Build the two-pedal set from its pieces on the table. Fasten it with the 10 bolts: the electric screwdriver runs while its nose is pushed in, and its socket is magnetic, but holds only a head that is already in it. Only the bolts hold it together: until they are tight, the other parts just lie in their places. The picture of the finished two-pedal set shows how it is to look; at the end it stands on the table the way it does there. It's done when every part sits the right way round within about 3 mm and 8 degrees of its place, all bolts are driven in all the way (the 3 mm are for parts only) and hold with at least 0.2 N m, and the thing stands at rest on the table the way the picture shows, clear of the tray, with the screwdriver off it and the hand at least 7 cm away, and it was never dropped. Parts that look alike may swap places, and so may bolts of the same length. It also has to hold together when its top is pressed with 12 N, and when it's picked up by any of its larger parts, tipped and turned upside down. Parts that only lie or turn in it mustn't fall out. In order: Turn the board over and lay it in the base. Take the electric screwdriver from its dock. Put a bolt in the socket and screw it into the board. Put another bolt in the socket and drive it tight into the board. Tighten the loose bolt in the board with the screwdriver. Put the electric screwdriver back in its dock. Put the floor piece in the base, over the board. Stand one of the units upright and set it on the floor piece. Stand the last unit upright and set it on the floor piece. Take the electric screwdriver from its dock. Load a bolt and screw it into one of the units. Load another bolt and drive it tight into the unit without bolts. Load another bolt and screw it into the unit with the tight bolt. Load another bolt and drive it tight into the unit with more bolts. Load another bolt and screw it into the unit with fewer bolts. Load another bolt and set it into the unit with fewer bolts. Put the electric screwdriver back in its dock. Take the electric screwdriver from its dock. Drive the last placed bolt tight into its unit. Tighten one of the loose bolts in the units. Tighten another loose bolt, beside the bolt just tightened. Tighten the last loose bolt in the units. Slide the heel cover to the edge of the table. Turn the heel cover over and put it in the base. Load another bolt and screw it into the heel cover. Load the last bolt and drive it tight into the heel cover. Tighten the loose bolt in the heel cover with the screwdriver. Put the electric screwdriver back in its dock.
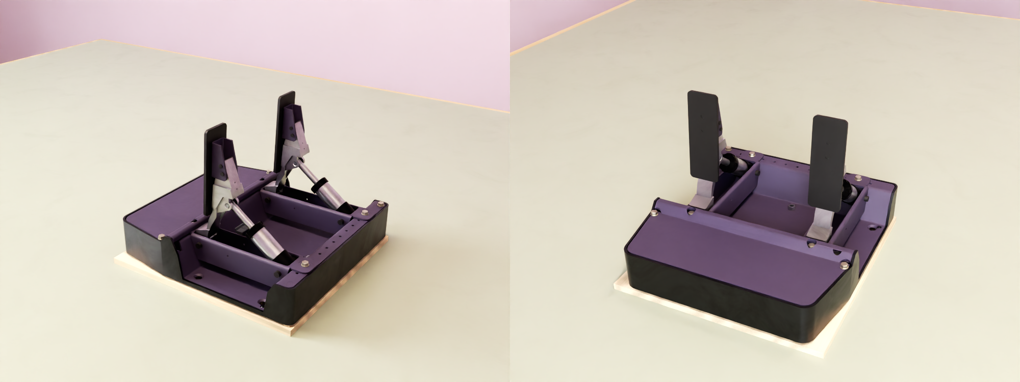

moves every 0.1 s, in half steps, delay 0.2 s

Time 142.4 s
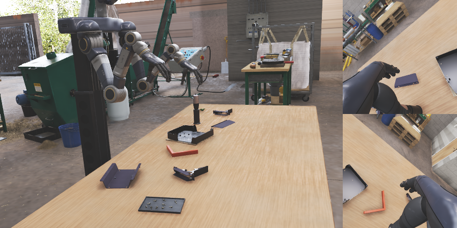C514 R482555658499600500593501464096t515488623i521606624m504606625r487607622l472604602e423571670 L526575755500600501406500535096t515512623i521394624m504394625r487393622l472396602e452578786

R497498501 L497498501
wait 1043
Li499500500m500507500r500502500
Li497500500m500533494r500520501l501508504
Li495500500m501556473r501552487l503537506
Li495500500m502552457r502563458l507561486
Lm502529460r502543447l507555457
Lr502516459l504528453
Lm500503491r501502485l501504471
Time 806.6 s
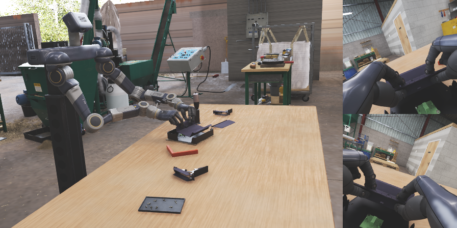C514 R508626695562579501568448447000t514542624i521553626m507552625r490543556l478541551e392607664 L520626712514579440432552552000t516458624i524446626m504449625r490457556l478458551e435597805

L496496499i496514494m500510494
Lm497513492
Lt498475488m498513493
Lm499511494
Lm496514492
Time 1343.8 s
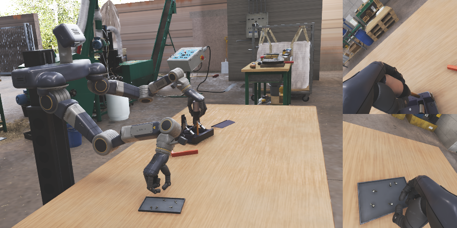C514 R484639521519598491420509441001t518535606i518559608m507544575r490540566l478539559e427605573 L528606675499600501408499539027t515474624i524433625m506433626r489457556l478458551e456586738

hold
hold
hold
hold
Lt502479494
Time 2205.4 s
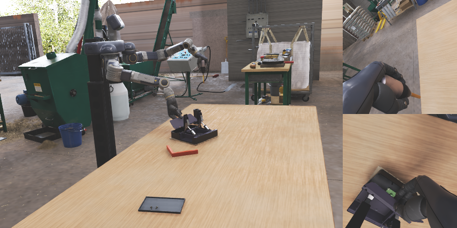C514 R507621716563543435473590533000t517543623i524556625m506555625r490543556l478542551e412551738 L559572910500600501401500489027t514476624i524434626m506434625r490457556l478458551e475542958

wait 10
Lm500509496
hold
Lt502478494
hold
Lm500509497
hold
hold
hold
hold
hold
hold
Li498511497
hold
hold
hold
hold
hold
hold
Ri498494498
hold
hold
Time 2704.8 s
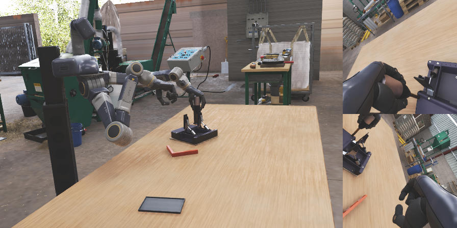C514 R497581627532593480585482550002t517534606i519560608m507543574r490540566l479539559e440600582 L533609722500600501400500494026t512476624i525436626m507435625r490457556l478458551e444568770

L496500501t504478494i498509497m499509497
Lt501492499i500503499m500503499
L497504503t499500500i501500500m501499500
L497504503t499502500i500498500m501498500
L497504503502500501500t500503500i500497500m500497500
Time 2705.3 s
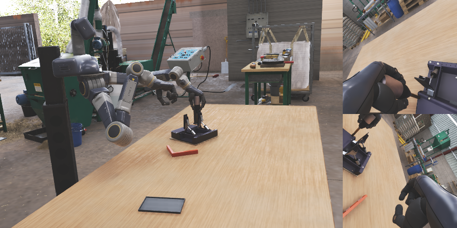C514 R497582627532593480585482550002t517534606i519560608m507543574r490540566l479539559e440600582 L533608722500600501400500494028t512477624i525435626m507434625r490457556l478458551e445567770

Lt500503499i500496500m500496500
Lt501501500i499495500m499496500r500500503l500501501
Lt503493500i498506500m499505500r500503510l500503508
Lt503494501m499506500
Lt502494500
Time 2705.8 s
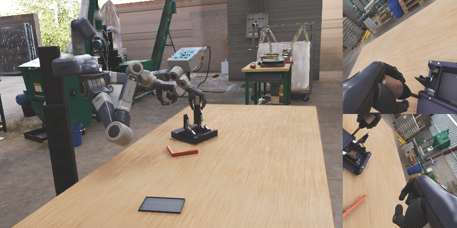C514 R497581627532593480585482550002t517534606i519560608m507543574r490540566l479539559e440600582 L533608723500600502400500494034t513480624i524431626m507430626r490458559l478460553e445567769

Lt501498500i500504499m500501500
Lt502490498i499507498m500504498
Lt502482496i499510497m500507497r500500497l501499498
Lt503477494i498513496m500510496
Lr500500497l501499497
Li498513496r500500497l501500498
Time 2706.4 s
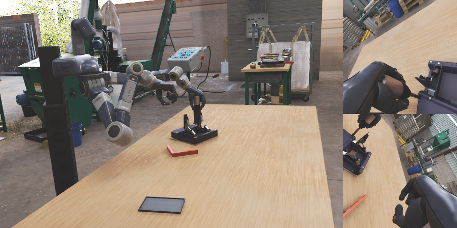C514 R497582627532593480585482550002t517534606i519560608m507543574r490540566l479539559e440600582 L533608723500600502400500494027t514477624i524435626m506435625r490460564l479461558e445567770

Lr500500497l500500498
Ll500500498
L495496502t503478494r500500497l500500498
L495488502l500499498
L497474501r500499497l500499498e504482501
L497460501l500499498
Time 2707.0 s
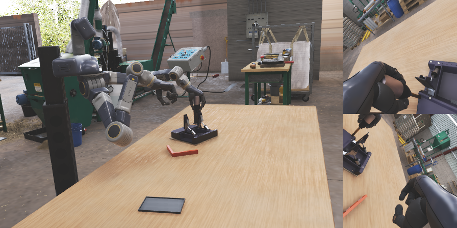C514 R497582627532593480585482550002t517534606i519560608m507543574r490540566l479539559e440600582 L532608723500600502400500494027t514477624i525435626m507435625r490460560l479460554e445567770

L496458501l500499498
L496466499r500499499
L498482499
Lr499499499
Lr499499499
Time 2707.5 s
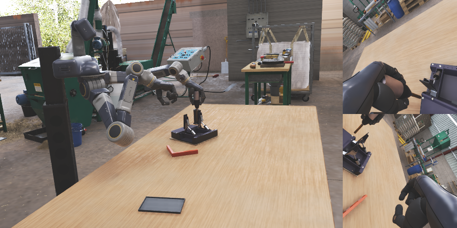C514 R497581627532593480585482550002t517534606i519560608m507543574r490540566l479539559e441600582 L532600723500600502400500494027t514477624i525435626m507435625r490459557l478459551e445563770

hold
Lr500498499
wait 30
Lm499509497
hold
hold
hold
hold
hold
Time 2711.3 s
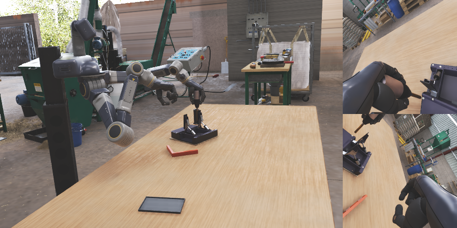C514 R497582627532593480585482550002t517534606i519560608m507543574r490540566l479539559e441600582 L533600723500600502400500494027t514477624i525435626m506435625r490457556l478458551e445563770

hold
hold
hold
hold
Li497514496
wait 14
Lm500508497
hold
hold
hold
hold
hold
hold
hold
hold
hold
hold
hold
Lt502477494
hold
hold
hold
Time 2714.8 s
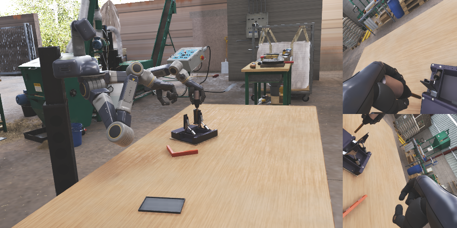C514 R497582627532593480585482550002t517534606i519560608m507543574r490540566l479539559e441600582 L533600723500600502400500494027t514477625i524435626m506435626r490457556l478458551e445563770

hold
hold
hold
hold
hold
hold
hold
hold
hold
hold
hold
hold
hold
hold
hold
Lt503477494
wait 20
Lt504477494
hold
hold
Lt503477494
hold
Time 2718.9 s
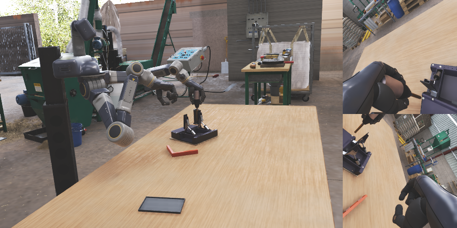C514 R497582627532593480585482550002t517534606i519560608m507543574r490540566l479539559e441600582 L533600723500600502400500494027t514477625i524435626m506435626r490457556l478458551e445563770

hold
hold
hold
hold
hold
hold
hold
hold
hold
hold
hold
hold
hold
hold
hold
hold
hold
hold
hold
hold
hold
hold
hold
Lt502477493
hold
hold
Lt503477494
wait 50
Lt504477494m500507497
hold
hold
Lt503477494
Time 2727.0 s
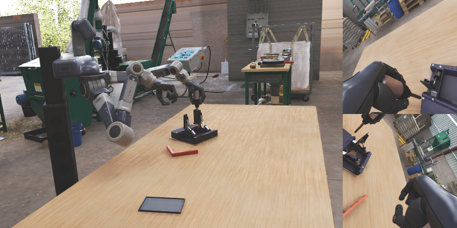C514 R497582627532593480585482550002t517534606i519560608m507543574r490540566l479539559e441600582 L533600723500600502400500494027t514477624i524435626m506435626r490457556l478458551e445563770

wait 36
Lm499507498
hold
hold
hold
hold
hold
Lt502477494
hold
hold
hold
hold
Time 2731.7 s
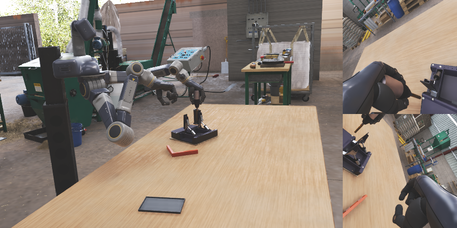C514 R497582627532593480585482550002t517534606i519560608m507543574r490540566l479539559e441600582 L533600723500600502400500494027t513477624i524435626m506435626r490457556l478458551e445563770

hold
hold
hold
hold
hold
hold
hold
hold
Lt503477494
hold
hold
hold
hold
hold
hold
Li497514495
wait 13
Lm500508497
hold
hold
hold
hold
hold
hold
hold
Lt502477494
Li499514496
hold
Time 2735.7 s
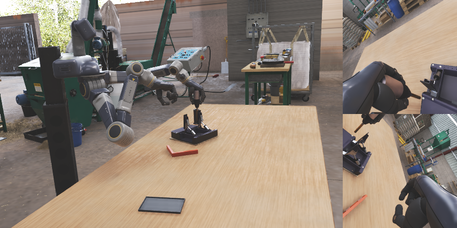C514 R497582627532593480585482550002t517534606i519560608m507543574r490540566l479539559e441600582 L533600723500600501400500494027t513477624i523435626m506435626r490457556l478458551e445563770

hold
hold
Lm500508497
hold
Lt503477494
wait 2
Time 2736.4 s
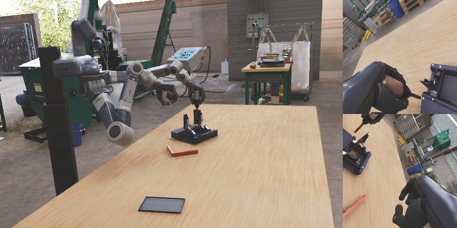C514 R497582627532593480585482550002t517534606i519560608m507543574r490540566l479539559e441600582 L533600723500600502400500494027t513477624i525436626m506435626r490457556l478458551e445563770

hold
hold
hold
Li497514495
Lt504477494
hold
hold
hold
hold
hold
hold
hold
hold
hold
hold
hold
hold
hold
hold
Lt503477494
hold
hold
hold
hold
hold
hold
hold
hold
hold
hold
hold
hold
Li498513496
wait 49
Lt504477494
hold
hold
